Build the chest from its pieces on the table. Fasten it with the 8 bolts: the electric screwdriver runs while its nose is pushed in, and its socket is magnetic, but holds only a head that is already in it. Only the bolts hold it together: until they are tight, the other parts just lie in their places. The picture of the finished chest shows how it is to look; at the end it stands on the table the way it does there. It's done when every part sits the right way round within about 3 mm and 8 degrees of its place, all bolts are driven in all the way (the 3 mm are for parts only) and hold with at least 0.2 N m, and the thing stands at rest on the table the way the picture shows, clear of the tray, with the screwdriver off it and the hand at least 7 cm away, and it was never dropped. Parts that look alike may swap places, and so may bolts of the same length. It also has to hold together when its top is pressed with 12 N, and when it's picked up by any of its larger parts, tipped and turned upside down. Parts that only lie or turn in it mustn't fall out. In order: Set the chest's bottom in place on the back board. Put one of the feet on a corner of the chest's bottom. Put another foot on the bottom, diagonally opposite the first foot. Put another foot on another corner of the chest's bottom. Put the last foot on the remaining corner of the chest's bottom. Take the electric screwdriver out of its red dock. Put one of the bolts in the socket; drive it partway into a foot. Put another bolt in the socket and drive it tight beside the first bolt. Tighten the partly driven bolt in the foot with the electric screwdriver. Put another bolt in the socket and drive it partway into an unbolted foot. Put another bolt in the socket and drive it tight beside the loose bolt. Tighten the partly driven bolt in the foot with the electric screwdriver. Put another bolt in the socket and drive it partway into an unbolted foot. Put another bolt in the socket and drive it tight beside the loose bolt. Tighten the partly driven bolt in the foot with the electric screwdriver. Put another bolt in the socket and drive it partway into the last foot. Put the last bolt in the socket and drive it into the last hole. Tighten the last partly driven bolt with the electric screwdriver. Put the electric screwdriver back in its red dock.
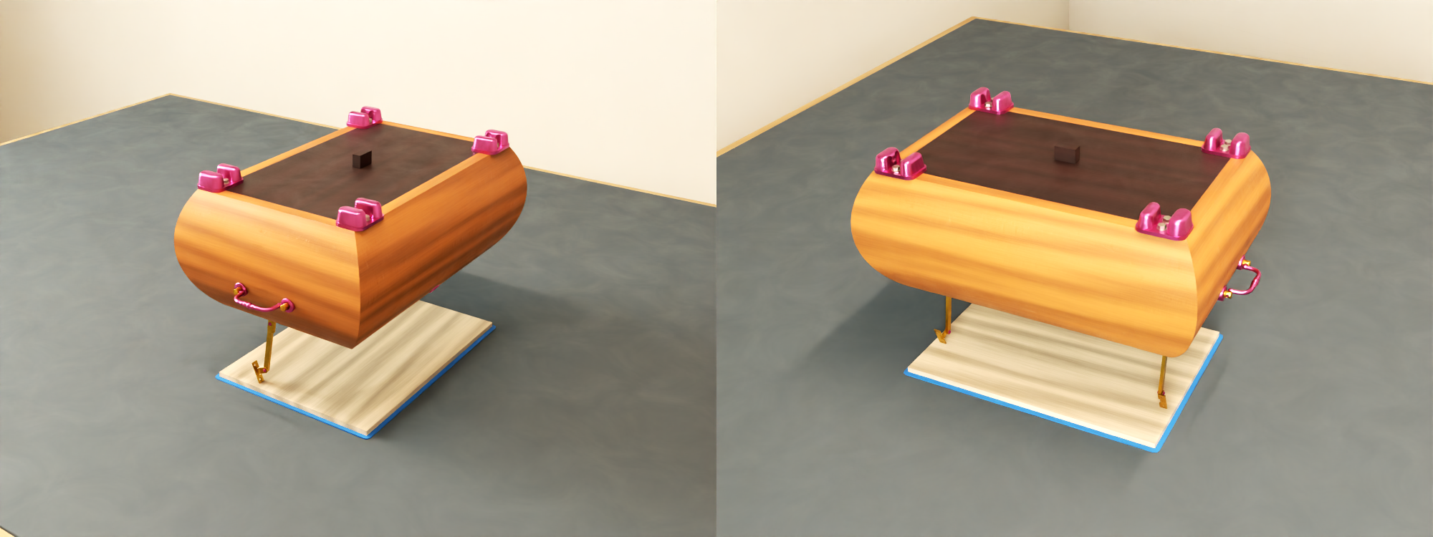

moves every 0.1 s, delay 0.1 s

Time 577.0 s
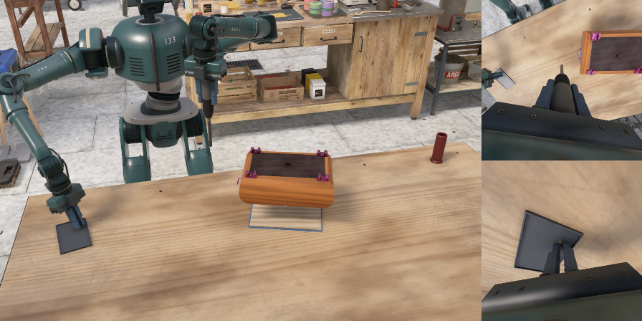C531 R363744555526596487547499588009e310645607 L472644571499600501593501464032e514608630

R501502500505500511500
R501502500508500515500e523500483
R501502500507500514500
R501501500505500510500
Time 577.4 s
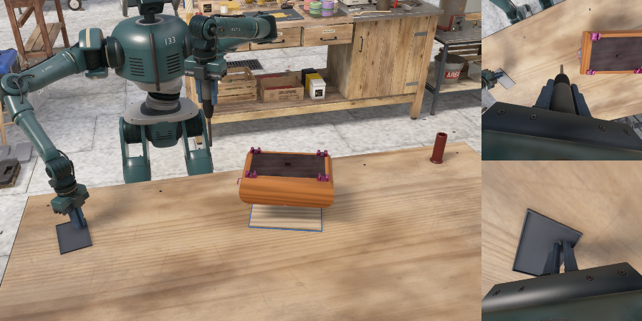C531 R363744555509599496547499588009e316644602 L472644571499600501593501464032e514609630

R500501500503500506500
R500500500502500503500
R500500500501500502500
R500500500
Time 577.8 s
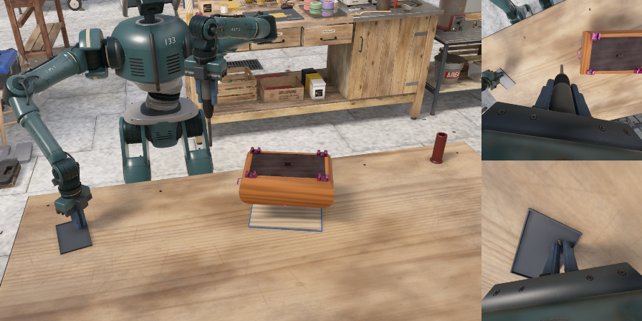C531 R363745555501600500547499588009e321644599 L472644571499600501593501464032e514609630

hold
hold
hold
hold
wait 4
